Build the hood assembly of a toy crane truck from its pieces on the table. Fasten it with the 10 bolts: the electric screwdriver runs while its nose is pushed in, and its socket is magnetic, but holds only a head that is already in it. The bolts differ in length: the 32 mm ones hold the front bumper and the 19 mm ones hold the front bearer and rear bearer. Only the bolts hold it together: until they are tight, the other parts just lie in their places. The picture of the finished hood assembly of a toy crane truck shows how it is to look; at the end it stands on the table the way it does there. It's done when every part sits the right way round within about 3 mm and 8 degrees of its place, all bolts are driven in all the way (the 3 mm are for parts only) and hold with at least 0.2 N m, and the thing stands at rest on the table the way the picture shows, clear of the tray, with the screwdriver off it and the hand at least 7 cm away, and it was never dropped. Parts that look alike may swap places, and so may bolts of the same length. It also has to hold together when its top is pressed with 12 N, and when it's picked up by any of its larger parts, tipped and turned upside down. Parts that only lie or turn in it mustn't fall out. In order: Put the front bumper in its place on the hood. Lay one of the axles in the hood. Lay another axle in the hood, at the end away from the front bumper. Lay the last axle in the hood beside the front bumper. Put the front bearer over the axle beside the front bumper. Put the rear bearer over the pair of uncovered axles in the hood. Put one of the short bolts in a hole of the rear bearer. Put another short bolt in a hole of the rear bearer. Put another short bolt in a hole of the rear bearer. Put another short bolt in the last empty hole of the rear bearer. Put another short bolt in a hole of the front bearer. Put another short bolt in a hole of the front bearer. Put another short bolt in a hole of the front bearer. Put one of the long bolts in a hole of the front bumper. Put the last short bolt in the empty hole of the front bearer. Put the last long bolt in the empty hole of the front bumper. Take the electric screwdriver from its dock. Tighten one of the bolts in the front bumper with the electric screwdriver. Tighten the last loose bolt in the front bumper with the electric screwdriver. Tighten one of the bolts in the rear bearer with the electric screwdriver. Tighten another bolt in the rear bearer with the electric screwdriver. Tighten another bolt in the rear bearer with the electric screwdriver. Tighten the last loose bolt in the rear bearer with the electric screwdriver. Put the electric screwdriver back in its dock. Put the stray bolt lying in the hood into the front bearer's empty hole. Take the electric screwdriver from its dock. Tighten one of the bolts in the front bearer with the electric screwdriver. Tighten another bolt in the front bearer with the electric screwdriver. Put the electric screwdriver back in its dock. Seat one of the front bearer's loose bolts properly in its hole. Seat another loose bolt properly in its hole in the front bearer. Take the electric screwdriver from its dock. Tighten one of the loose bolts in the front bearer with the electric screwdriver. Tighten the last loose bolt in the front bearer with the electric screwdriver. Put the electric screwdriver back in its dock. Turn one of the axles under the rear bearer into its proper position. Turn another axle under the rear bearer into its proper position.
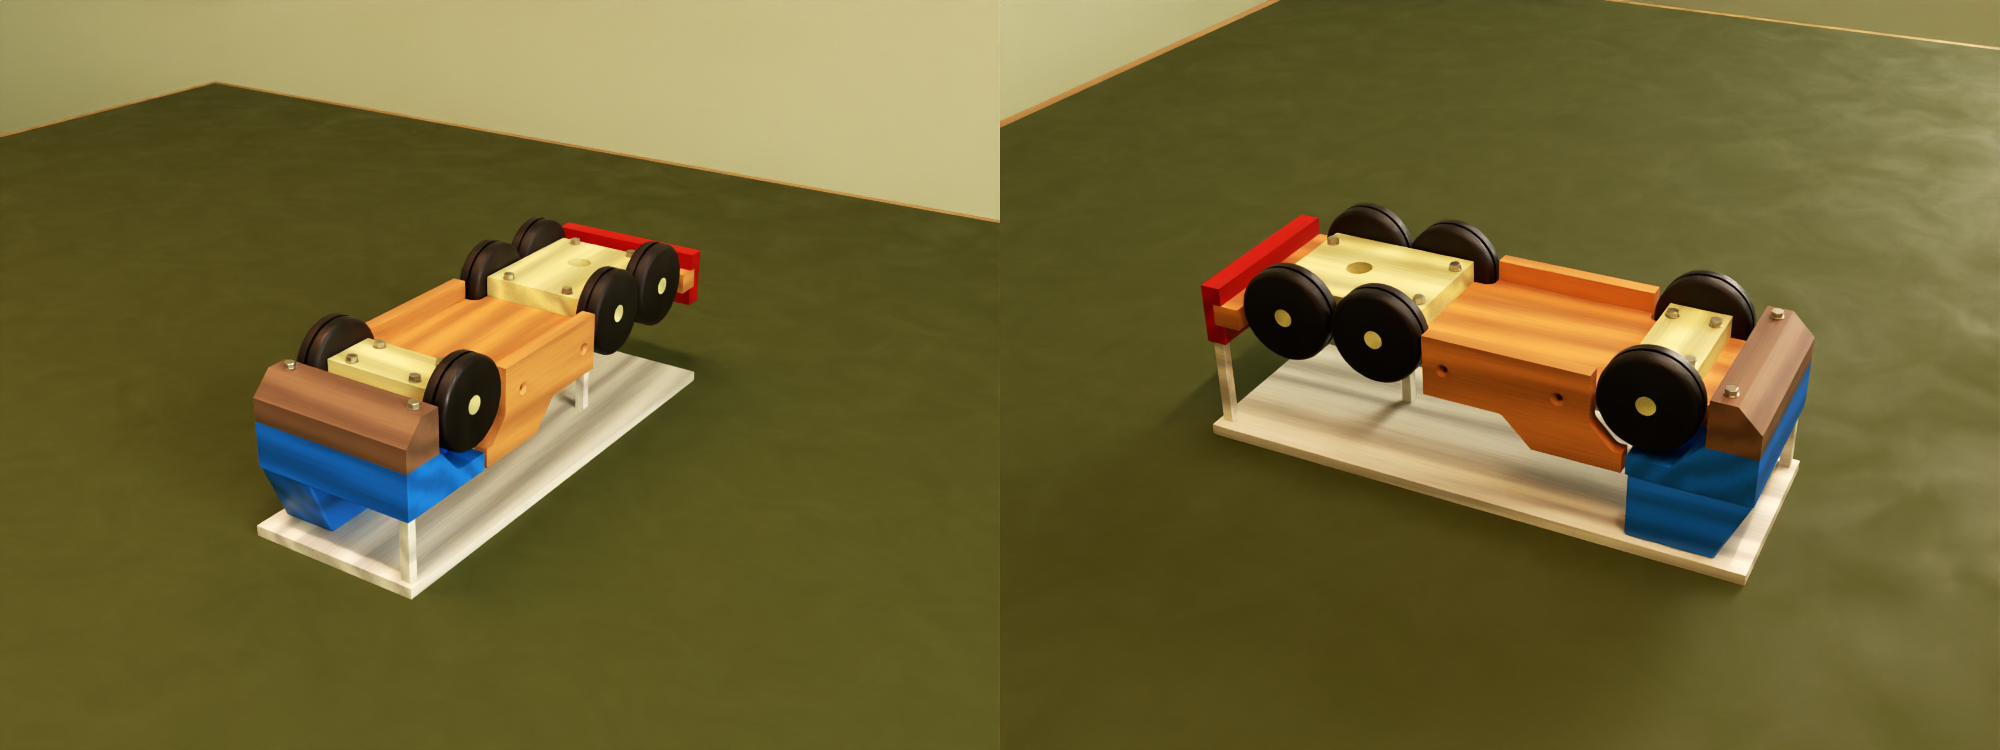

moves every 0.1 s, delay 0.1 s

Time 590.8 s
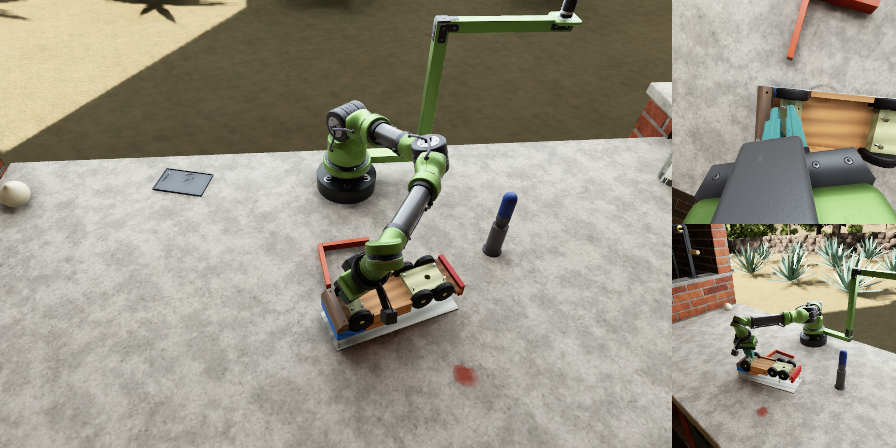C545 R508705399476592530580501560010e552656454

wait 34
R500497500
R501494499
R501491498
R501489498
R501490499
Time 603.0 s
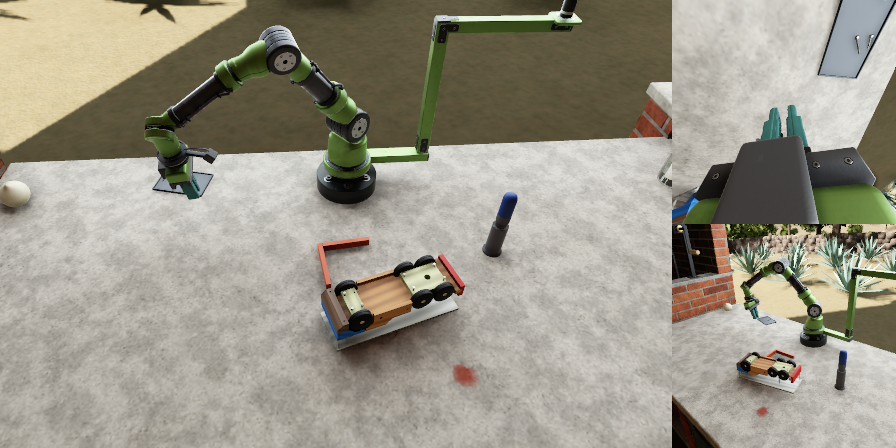C545 R410708482510598518484483597012e473614487

R471509539498489494500e475521496
R472511540497488494500e473524497
R473513541497488495500e472526500
R475515539497488495500e471529502
R478517536496487494500e472532502
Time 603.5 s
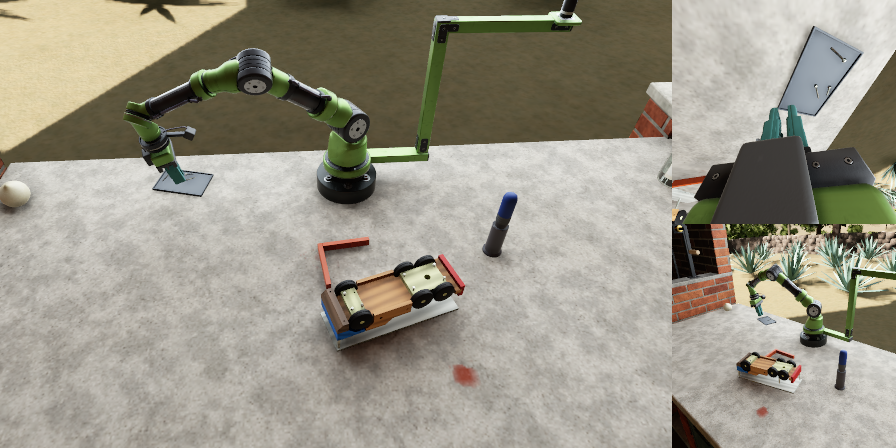C545 R395713503517597516463491592012e459626486

R483519528496488495500e476533499
R488519520497490496500e482532495
R493516511498493497500e488525494
R497511505499496498500
R499506501
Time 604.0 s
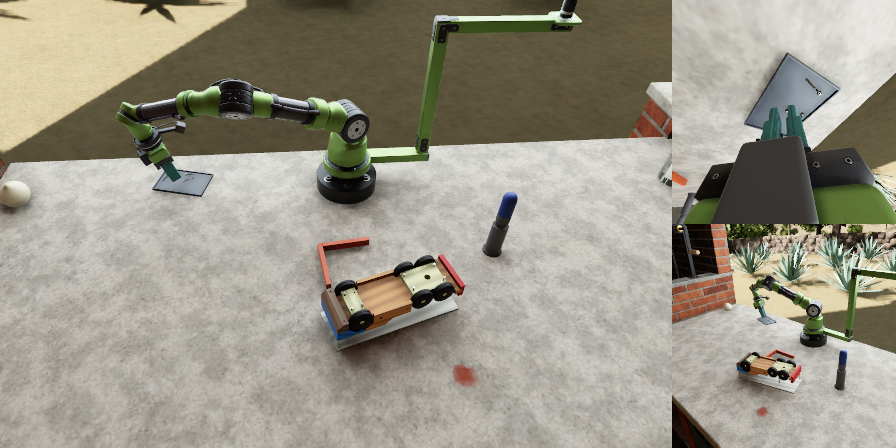C545 R388723515523596514446500584012e446643486

R500502500500499500500
Re501501497
hold
hold
hold
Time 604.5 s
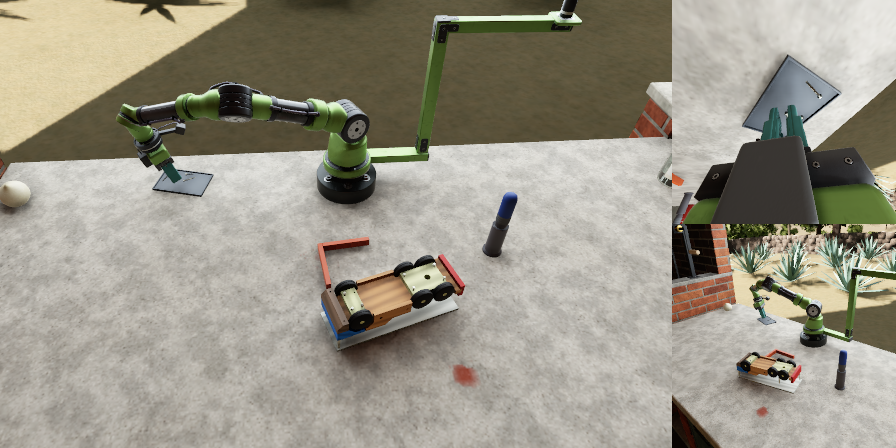C545 R388723515522596514445500584012e446644485

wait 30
R500500501
R503501502
R506503504e503501494
R510504506e504503489
R513505508e505503488
R513506509e505504489
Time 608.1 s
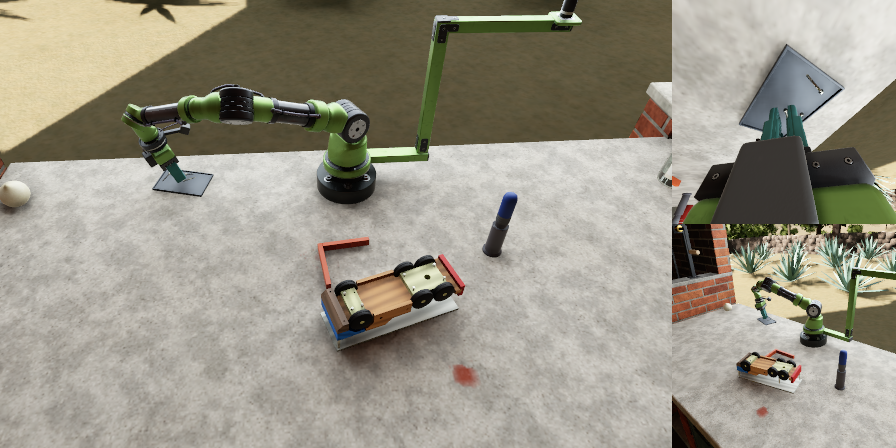C545 R391725517522596514446500584012e447644483

R512507508e503506489
R507507505
R502506502e499508495
R500505500
hold
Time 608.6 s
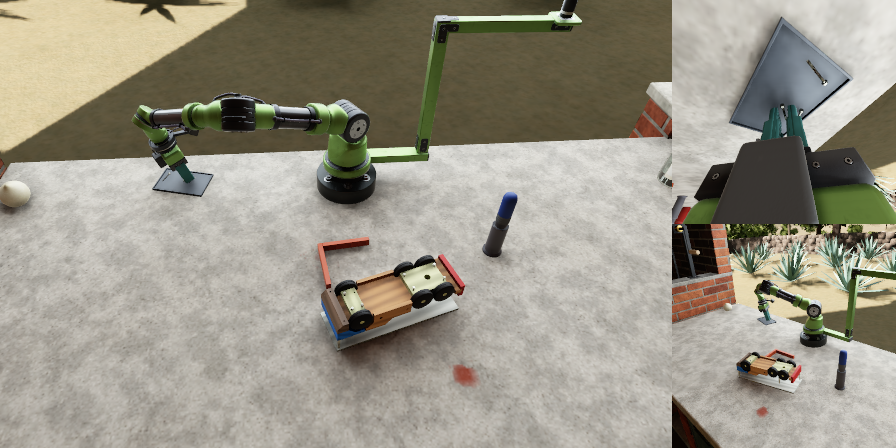C545 R395728520522596514446501584012e448648478

R500501500
R500501500500500500488
hold
hold
hold
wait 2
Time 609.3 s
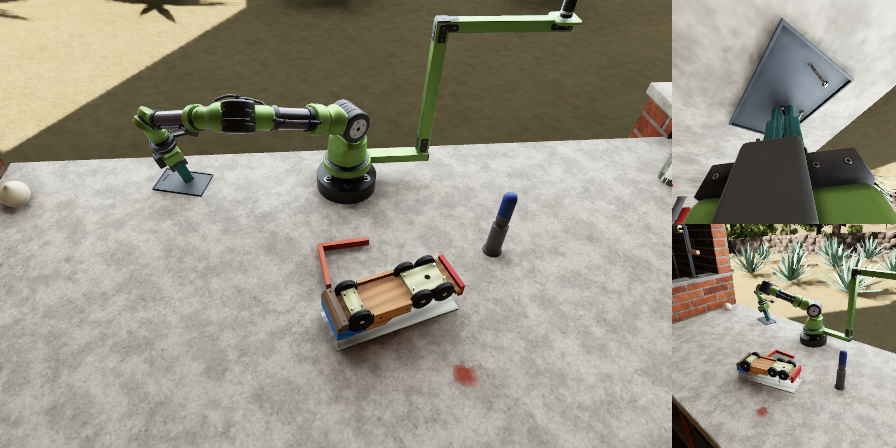C545 R395728520522596514446500584006e448648478

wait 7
R500499500
R500495500
R499493500500496500500
R499493500500488500500
R499496499500480500500
R499498499500474500500e509491494
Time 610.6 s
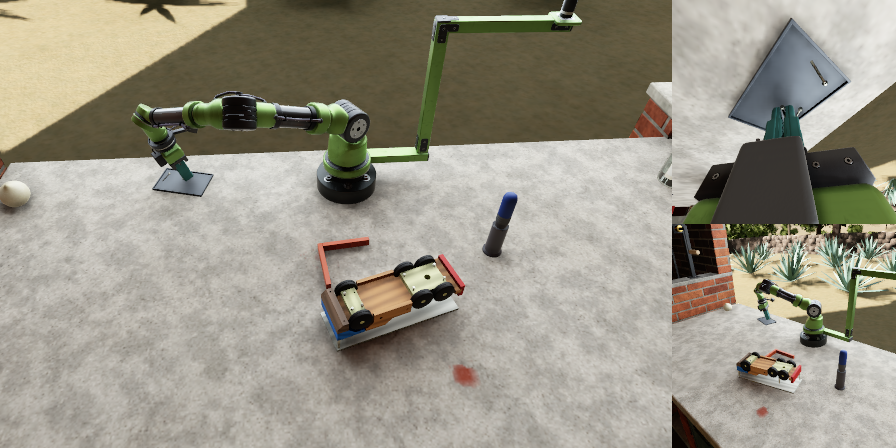C545 R395726520521596516436501577006e449646478

R499500499500471500500
R499500498500470500500
R499500499500470500500
R499500498500470500500
R498500498500471500500e509488499
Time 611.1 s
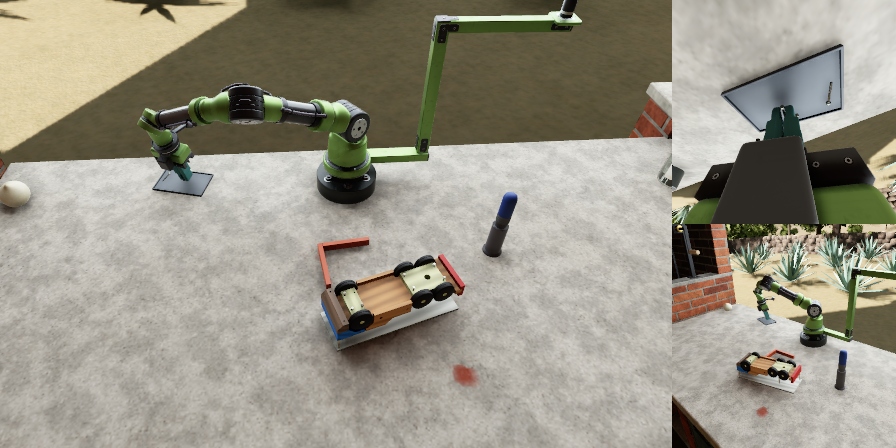C545 R395726519509597524405501533006e454640476

R498500498500473500500
R499501498500479500500
R499504499500486500500
R499506500500492500500
R500506500
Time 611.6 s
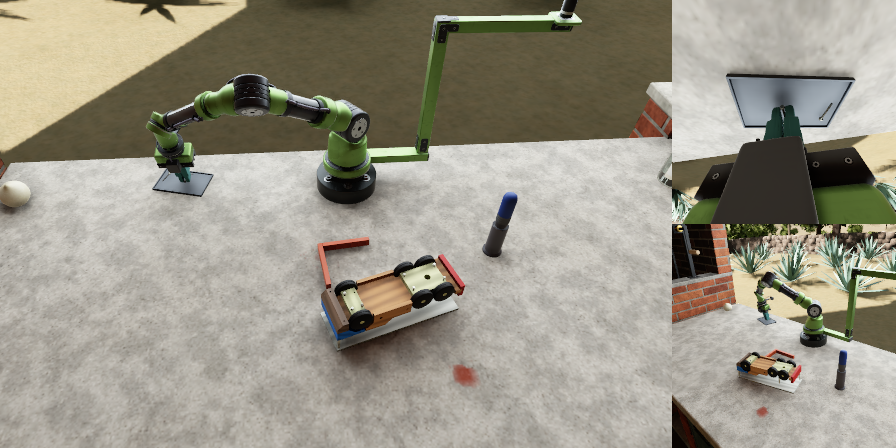C545 R394727518499597526400501493006e457634477

R500504500500500500514
R500503500500500500505
R500501500
hold
hold
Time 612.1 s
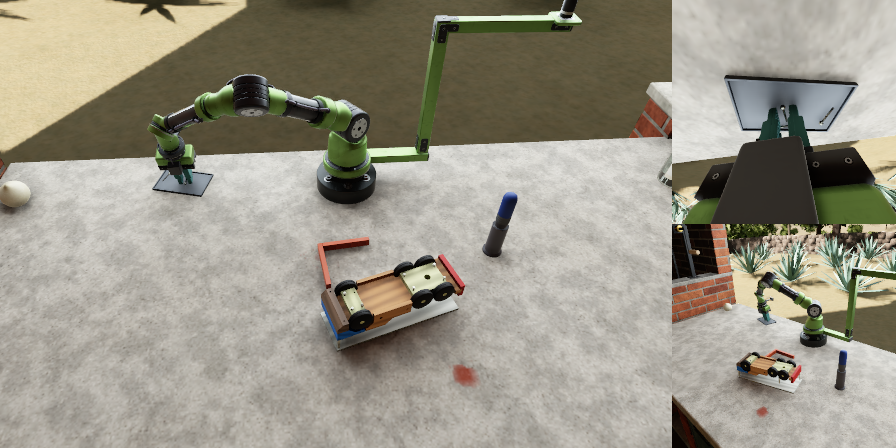C545 R394728518499597526400501492011e457635477

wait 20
R500497500
R500493500
R500488497506500501500
R501482492515500501500
R502483484524500502500e522526455
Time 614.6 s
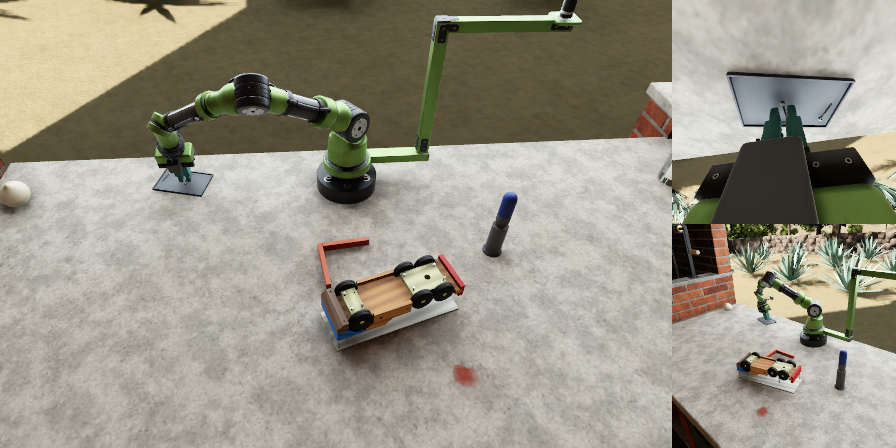C545 R394725517498595532400500493011e461635472

R501487476531500502500
R501493473532500503500
R501499477529500503500
R502504484522500502500
R501506491515500501500
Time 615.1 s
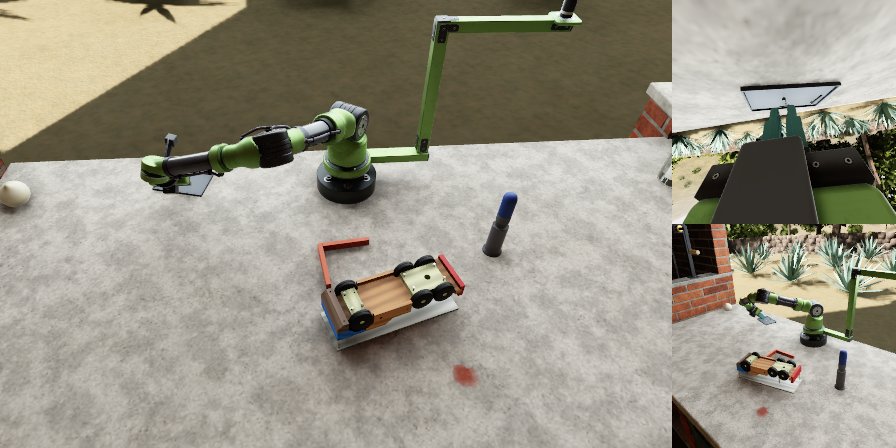C545 R395720506494566575400500493011e471658451

R500504497508500500500
R500502500
hold
hold
hold
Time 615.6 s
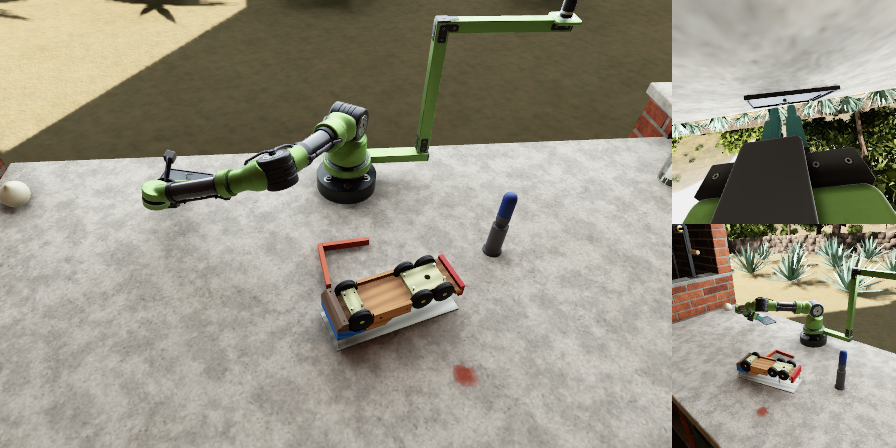C545 R395722504494558581400500493011e471663450

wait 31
R500500502
R500501506
R499502513
R498503519e495503502
R497504522
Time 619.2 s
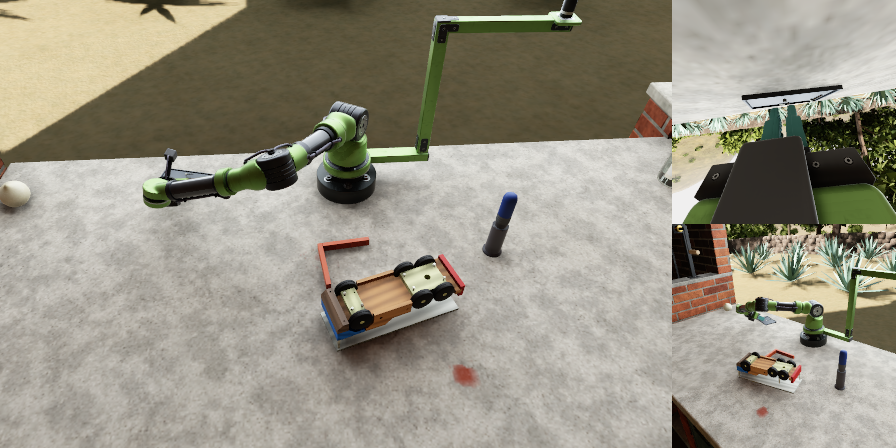C545 R395722507494559581400500493011e471662451

R498505522
R499506517
R499508509
R499508503
R500506500
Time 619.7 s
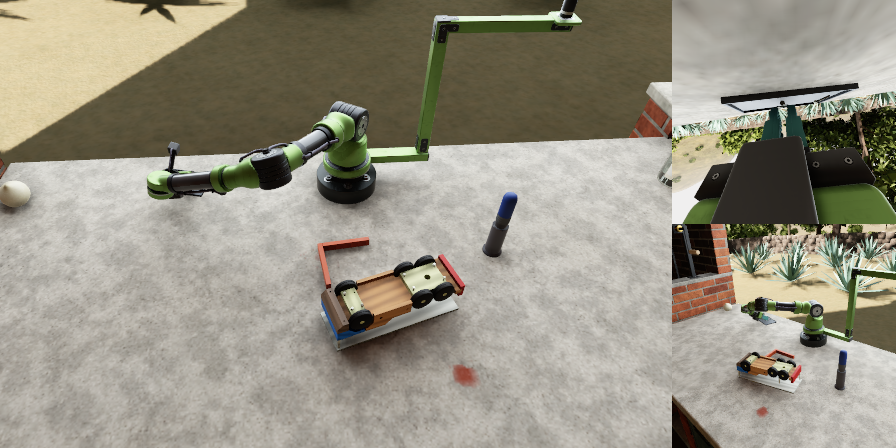C545 R394726517494559581400501493011e467664452

hold
hold
R500501500500500500489
hold
hold
hold
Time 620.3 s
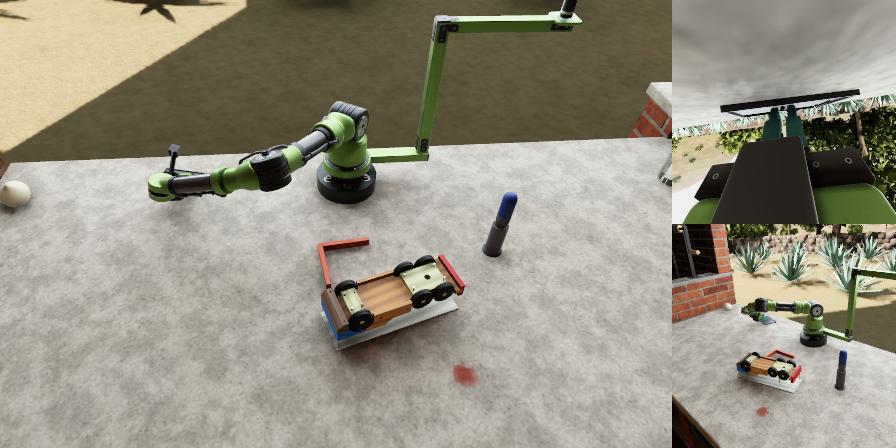C545 R394726517494558581400500493007e467665452

hold
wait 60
R500499500
R501495500
R501488499499499499500
R502480496498498496500
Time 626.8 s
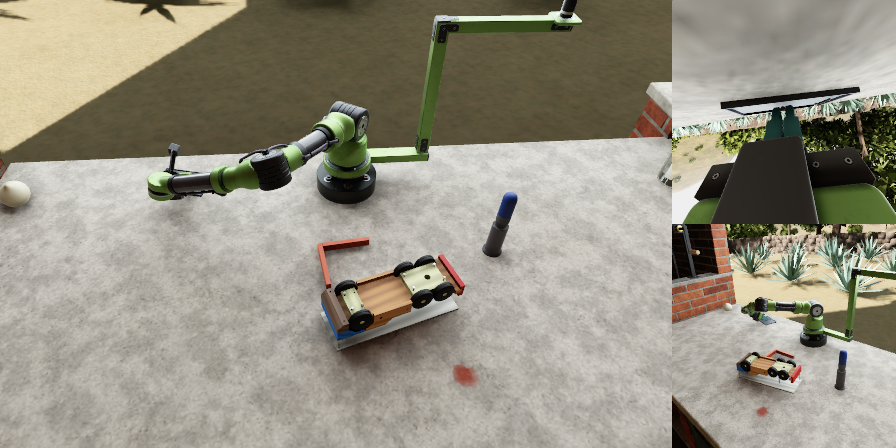C545 R394724517494559581400501492006e468663452

R505474489496497492500
R511471478493496488500e510469503
R517472468491495486500
R521476461491494485500
R524481456491494485500
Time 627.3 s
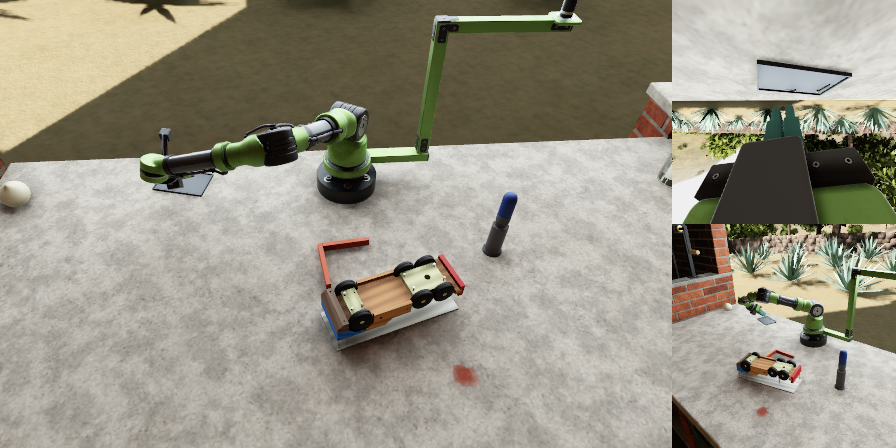C545 R399711506500568573403517484006e472650454

R525484455491494486500
R526486454491493487500e517481502
R528489455491493488500
R530491455491494488500
R530492454491494488500
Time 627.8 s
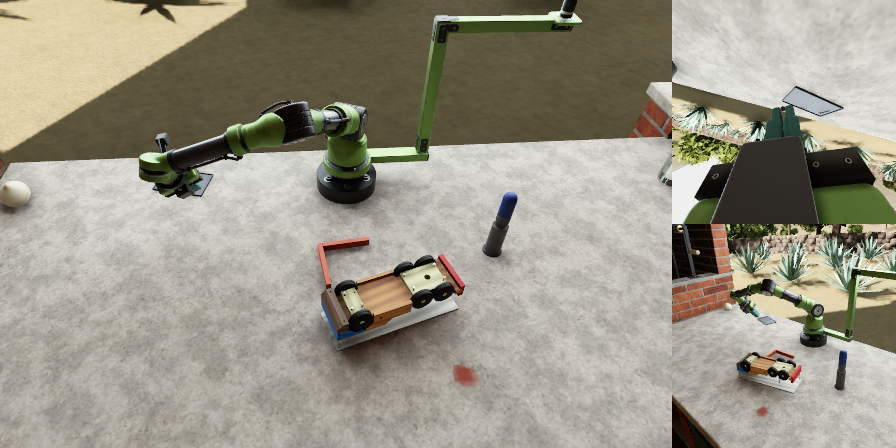C545 R415703479510579560414537466006e483635456

R530493454491493489500e514489502
R531494456491493489500
R532494456491493490500
R533495457491494490500
R534496457490494490500e511494501
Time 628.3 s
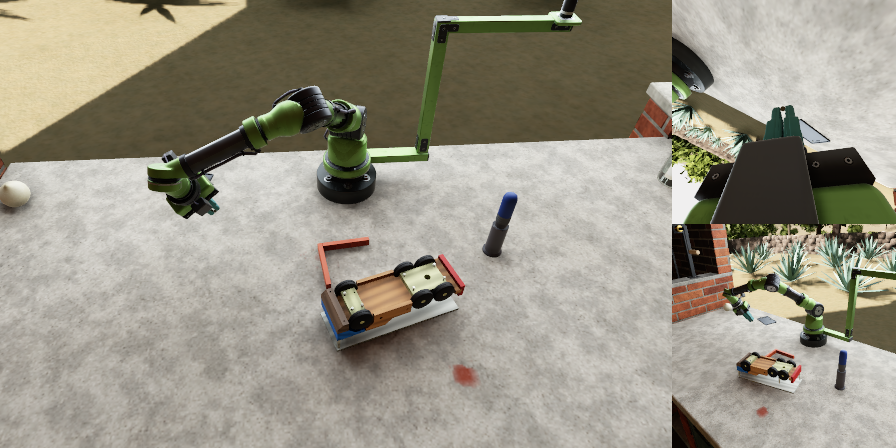C545 R432700455519585549427545448006e490629458

R535496458490493490500
R535496458490493491500
R536496459490493492500
R536496460490493492500
R537496461490493491500e511498499
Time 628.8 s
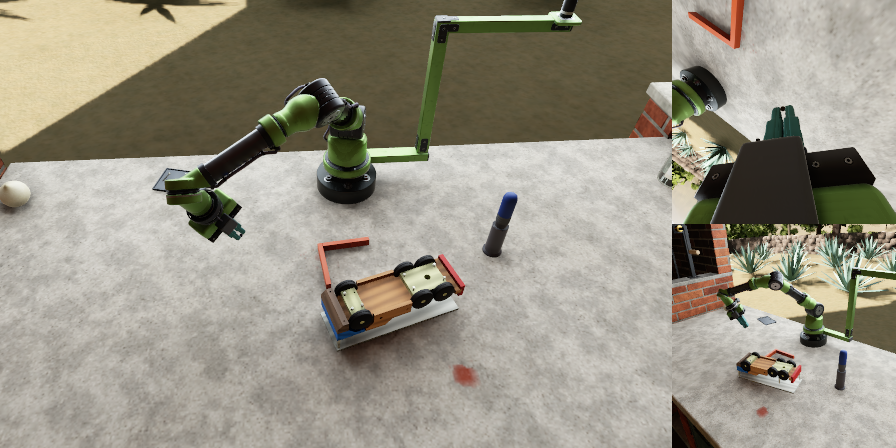C545 R449698435526589537441545433006e494627458

R538496461489493492500
R539497461489492492500
R539497461489492492500
R540497461488492492500
R540498462487492493500e512502496
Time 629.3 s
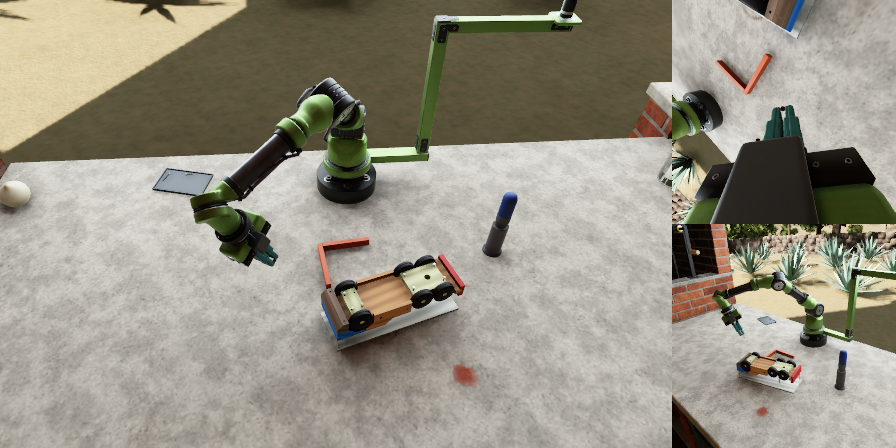C545 R470696414536590524459538417006e499626457

R541498464487492493500
R542498465487492493500
R542497466486492493500
R540498468485491493500
R538498470484491493500
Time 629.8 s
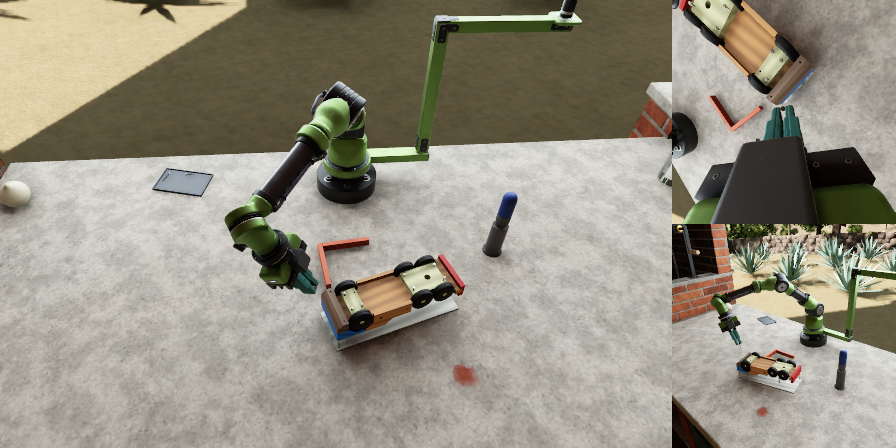C545 R494694393546589506479518404006e506627456

R532501475485492494500e509500499
R521506484487493495500
R510511493491495497500
R503511497
R500509499
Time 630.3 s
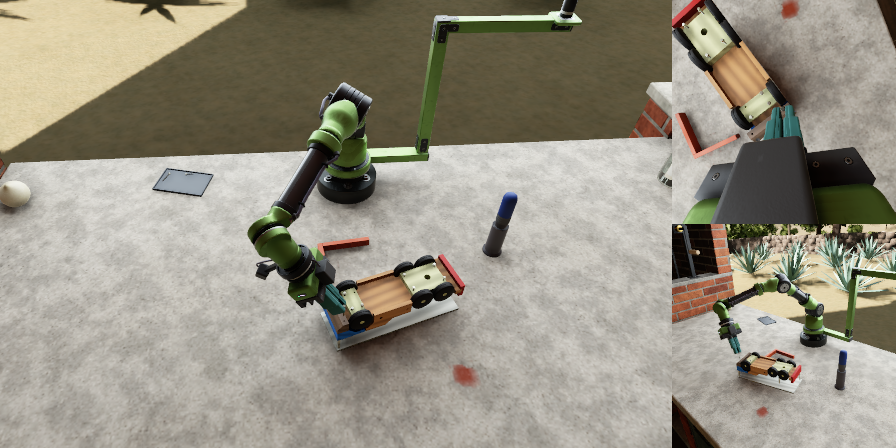C545 R504698386552585495490500400006e508628455

hold
hold
hold
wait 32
R500500500500500499500
R500500500499500498500
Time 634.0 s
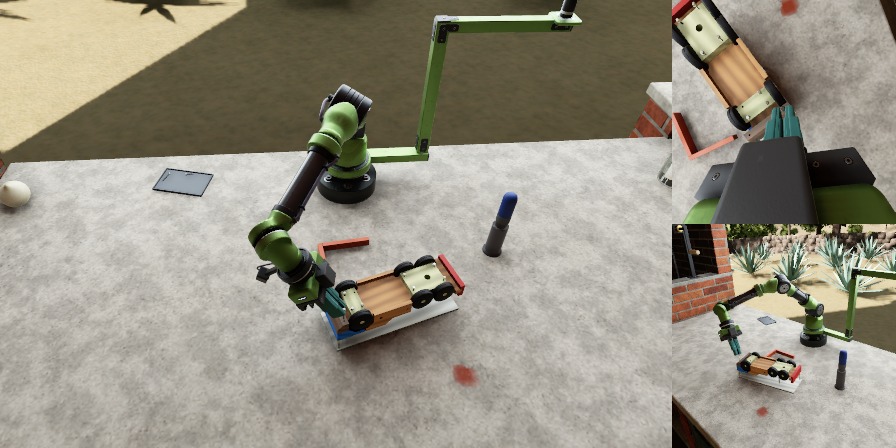C545 R504699386553585495490500400006e508628455

R500500500499501497500
R500500500499501497500
R501500500499500497500
hold
hold
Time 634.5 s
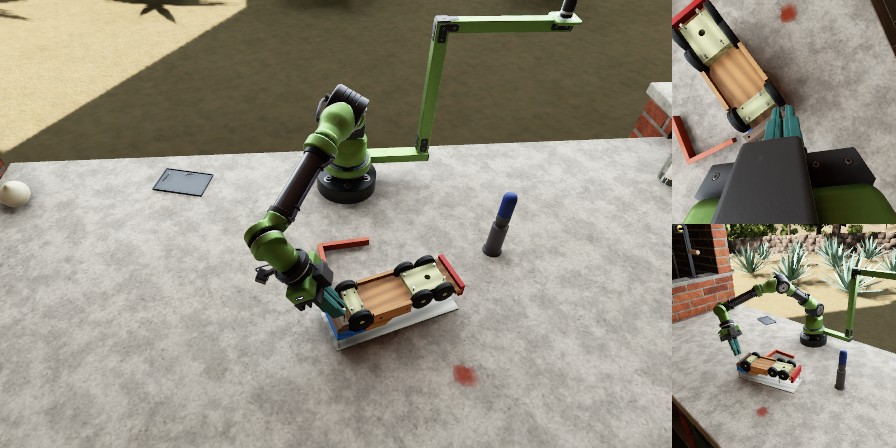C545 R504699385557582493489499401006e506628455

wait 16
R500500501500500502500
R499501501500500503500
R500500500500500503500
R500500499500500502500
hold
